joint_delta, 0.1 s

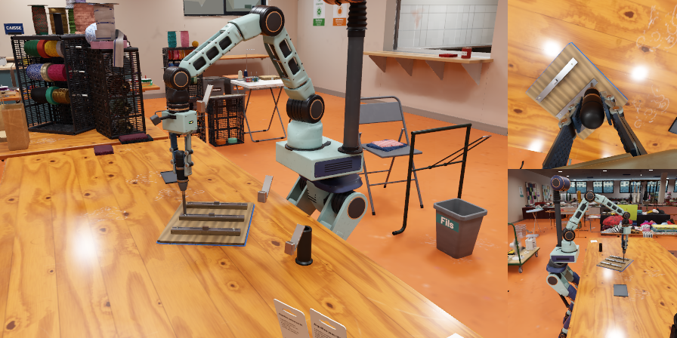R joints -18 27 -11 96 6 57 -25, 530 85 188, 1 0 -100, 50 -87 1, 35. Torso joints 305. Base. Camera 881 1400 620, -39 -86 -31, -91 42 -2

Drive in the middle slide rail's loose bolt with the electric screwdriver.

R501500500502500498499490 B500500500
